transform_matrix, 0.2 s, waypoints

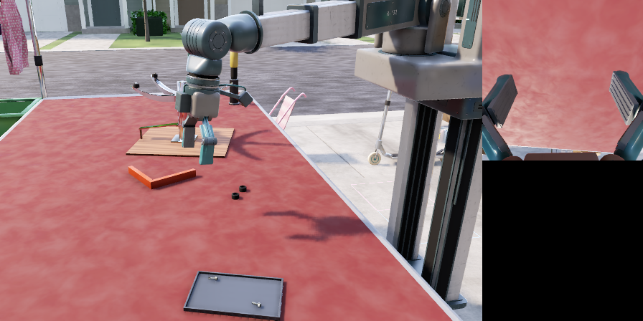R 710 354 151, 12 3 -99, -23 97 0, 96. Base. Camera 783 1169 456, -19 -91 -36, -98 20 0
matrix: -0.965 -0.233 0.123 0.710 -0.231 0.972 0.032 0.354 -0.127 0.003 -0.992 0.151; gripper: 0.096
base: 0.000 0.000 0.000

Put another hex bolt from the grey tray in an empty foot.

matrix: -0.833 -0.548 0.077 0.697 -0.548 0.836 0.026 0.409 -0.078 -0.021 -0.997 0.139
